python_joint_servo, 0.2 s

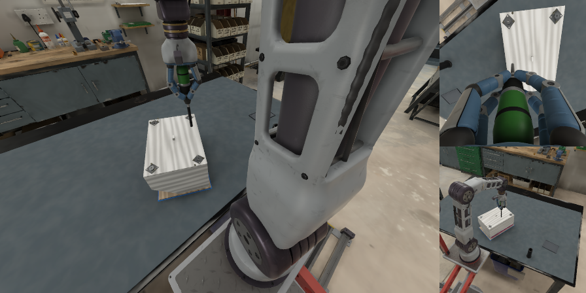R joints 11 3 109 0 68 -72, 718 -82 340, 0 1 -100, 49 87 1, 4, tips 18 -10 145, 18 10 145, -18 12 145, -18 -12 145. Torso joints 357. Base. Camera 292 138 570, 53 -45 -72, -65 -76 0
arm.servo_j([0.198, 0.061, 1.901, 0.008, 1.189, -1.259])
arm.gripper.move(0.004)
arm.move_thumb(0.018, -0.010, 0.145)
arm.move_index(0.018, 0.010, 0.145)
arm.move_middle(-0.018, 0.012, 0.145)
arm.move_ring(-0.018, -0.012, 0.145)
torso.move(0.357)
base.move(0.000, 0.000, 0.000)

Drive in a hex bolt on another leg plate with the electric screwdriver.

arm.servo_j([0.218, 0.168, 1.767, 0.007, 1.210, -1.279])
arm.gripper.move(0.000)
arm.move_thumb(0.015, 0.016, 0.129)
arm.move_index(0.023, -0.026, 0.120)
arm.move_middle(-0.013, -0.026, 0.118)
arm.move_ring(-0.013, 0.026, 0.118)
